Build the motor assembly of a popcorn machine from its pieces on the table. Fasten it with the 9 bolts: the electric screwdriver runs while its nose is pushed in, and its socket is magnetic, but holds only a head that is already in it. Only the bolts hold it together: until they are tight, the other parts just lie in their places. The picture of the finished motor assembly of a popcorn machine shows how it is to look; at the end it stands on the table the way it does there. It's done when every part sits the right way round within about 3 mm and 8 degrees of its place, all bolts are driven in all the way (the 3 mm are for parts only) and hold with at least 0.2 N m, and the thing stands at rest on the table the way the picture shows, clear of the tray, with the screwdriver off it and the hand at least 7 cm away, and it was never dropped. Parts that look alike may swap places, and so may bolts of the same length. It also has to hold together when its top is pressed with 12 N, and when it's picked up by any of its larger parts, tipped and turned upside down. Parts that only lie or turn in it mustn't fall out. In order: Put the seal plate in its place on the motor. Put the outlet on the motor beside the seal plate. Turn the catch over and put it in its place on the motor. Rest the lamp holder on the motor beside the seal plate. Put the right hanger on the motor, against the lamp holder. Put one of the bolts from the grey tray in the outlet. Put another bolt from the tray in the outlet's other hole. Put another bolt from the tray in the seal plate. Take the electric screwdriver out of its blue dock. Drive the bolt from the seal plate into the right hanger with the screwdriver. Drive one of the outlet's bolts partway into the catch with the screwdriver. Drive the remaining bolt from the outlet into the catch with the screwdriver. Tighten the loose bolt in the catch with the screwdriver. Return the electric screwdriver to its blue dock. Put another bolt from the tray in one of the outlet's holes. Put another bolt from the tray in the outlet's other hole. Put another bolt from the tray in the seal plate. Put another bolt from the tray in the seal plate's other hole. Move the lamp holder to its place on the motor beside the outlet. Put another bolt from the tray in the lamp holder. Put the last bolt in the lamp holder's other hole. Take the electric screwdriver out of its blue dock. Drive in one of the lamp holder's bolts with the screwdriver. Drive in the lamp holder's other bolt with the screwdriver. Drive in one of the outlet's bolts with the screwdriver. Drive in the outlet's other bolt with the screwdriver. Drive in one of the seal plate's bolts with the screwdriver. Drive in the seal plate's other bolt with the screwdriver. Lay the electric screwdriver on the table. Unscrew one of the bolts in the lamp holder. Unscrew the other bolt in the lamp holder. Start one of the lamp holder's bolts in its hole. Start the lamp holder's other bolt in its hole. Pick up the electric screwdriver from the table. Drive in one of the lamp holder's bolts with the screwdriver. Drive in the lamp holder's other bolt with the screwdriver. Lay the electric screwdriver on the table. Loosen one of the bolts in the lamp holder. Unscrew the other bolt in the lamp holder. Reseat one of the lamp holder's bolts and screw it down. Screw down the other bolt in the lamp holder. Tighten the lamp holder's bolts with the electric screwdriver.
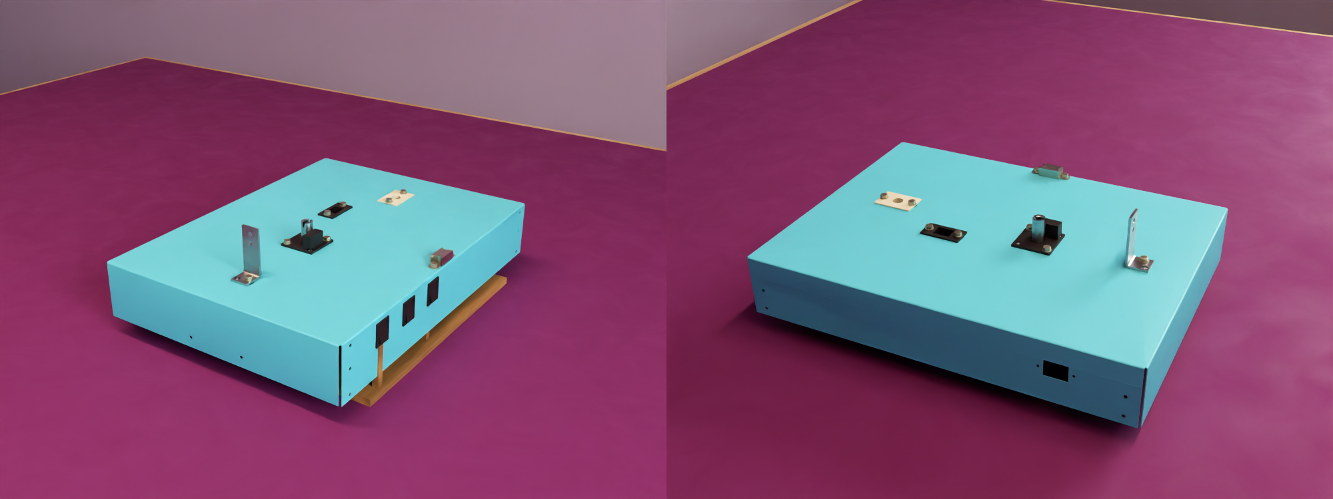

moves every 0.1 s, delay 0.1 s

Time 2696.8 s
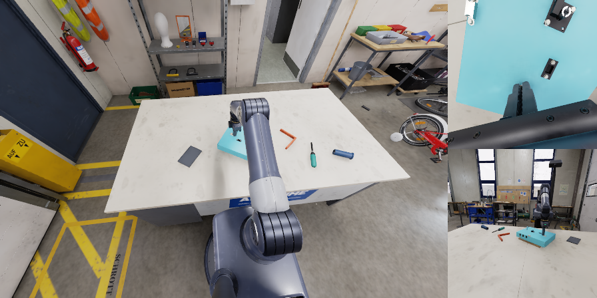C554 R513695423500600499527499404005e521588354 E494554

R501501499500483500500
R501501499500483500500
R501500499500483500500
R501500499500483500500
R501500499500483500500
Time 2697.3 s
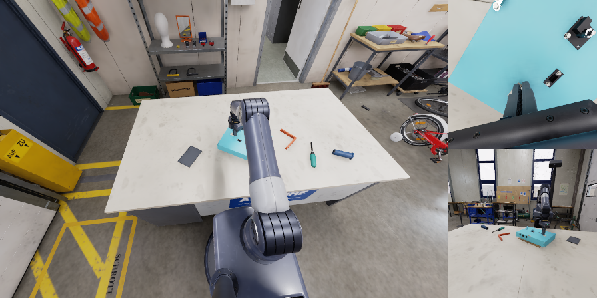C554 R513695423500600499556499417005e521588354 E494554

R501500499500482500500
R501500499500484500500
hold
R501500499500498500515
R501500499500499500508
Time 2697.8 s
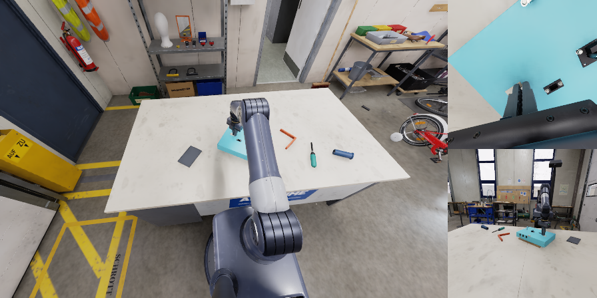C554 R513695423500600499574499433005e521588354 E494554

hold
hold
hold
hold
hold
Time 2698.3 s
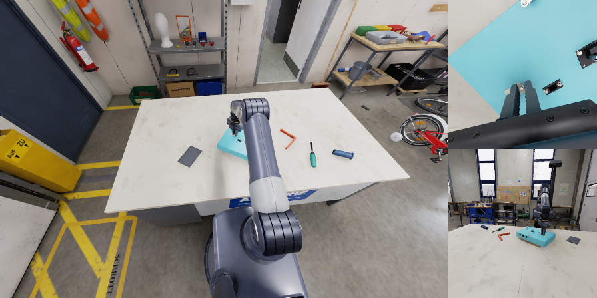C554 R513695423500600499575499433012e521588354 E494554

hold
hold
hold
hold
hold
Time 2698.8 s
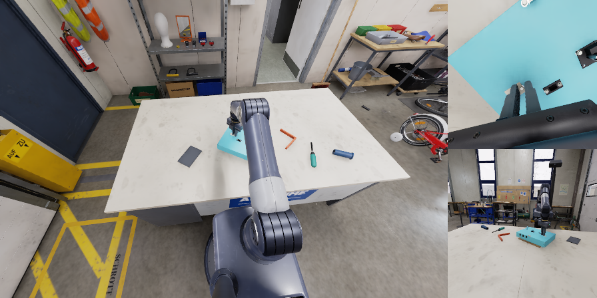C554 R513695423500600499575499433012e521588354 E494554

R499500500
R499501500500500499500
R499502500
R499503499
R499505499
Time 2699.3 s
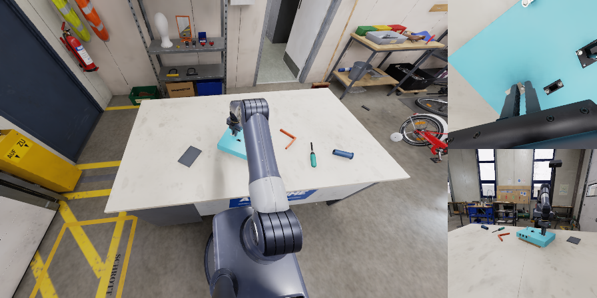C554 R513695423501600499575498433012e520589354 E494554

R499506499
R500508499
R500509498
R500510499
hold
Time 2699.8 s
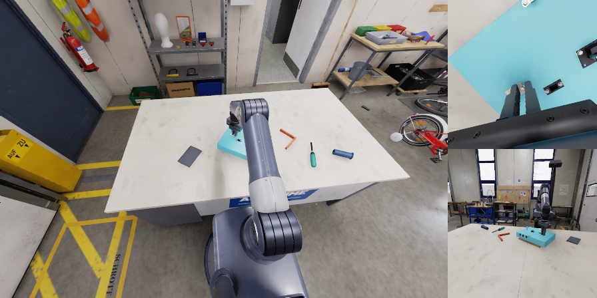C554 R513695424501600499575499433012e520589354 E494554

hold
hold
hold
hold
hold
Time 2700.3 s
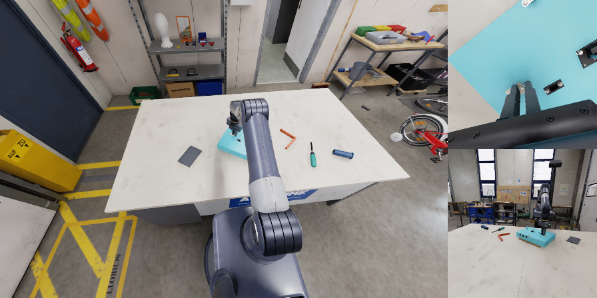C554 R513695424501600499575499433012e520589355 E494554

hold
hold
hold
hold
hold
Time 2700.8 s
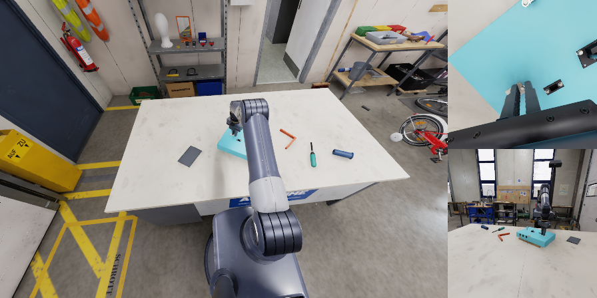C554 R513695424501600499575499433012e520589355 E494554

hold
hold
R500511499
R499512498
R499514498
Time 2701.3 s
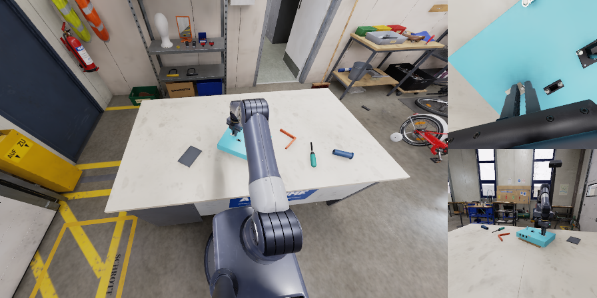C554 R513695424501600499575499433012e520589355 E494554

R499515498
R499516498
hold
hold
hold
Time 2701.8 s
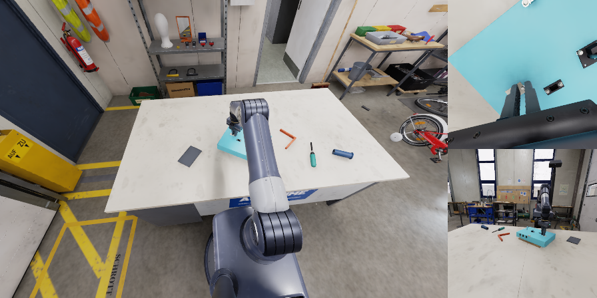C554 R513695424501600500575499433011e520589355 E494554

hold
hold
hold
hold
hold
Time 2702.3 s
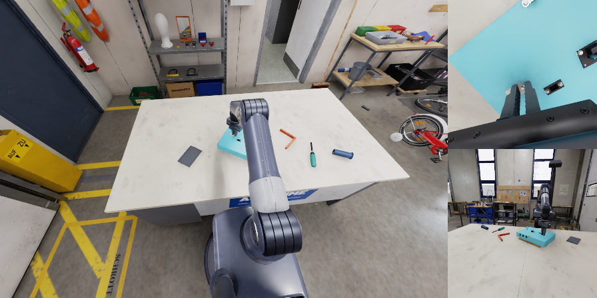C554 R513695424501600500575499433011e520589355 E494554

hold
hold
hold
hold
hold
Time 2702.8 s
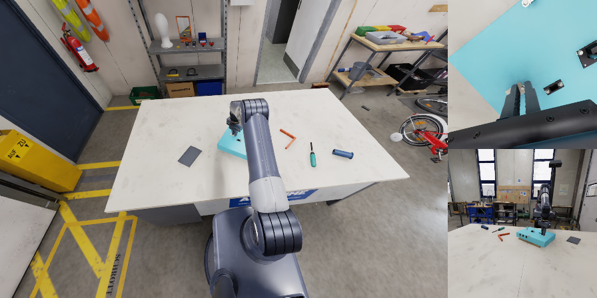C554 R513695424501600500575499433011e520589355 E494554

hold
hold
hold
hold
hold
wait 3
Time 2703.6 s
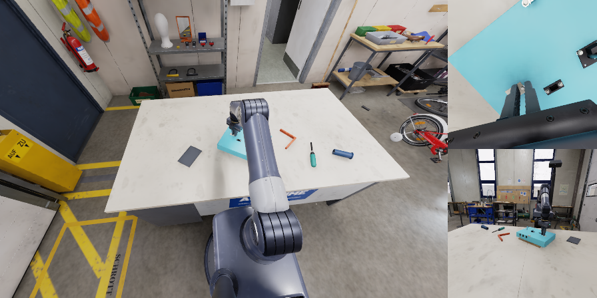C554 R513695424501600500575499433011e520589355 E494554

hold
hold
hold
hold
hold
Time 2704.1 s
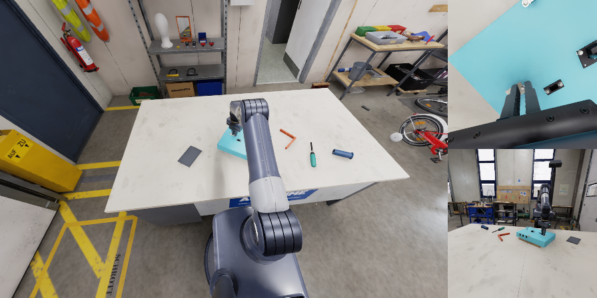C554 R513695424501600500575499433011e520589355 E494554

hold
hold
hold
hold
hold
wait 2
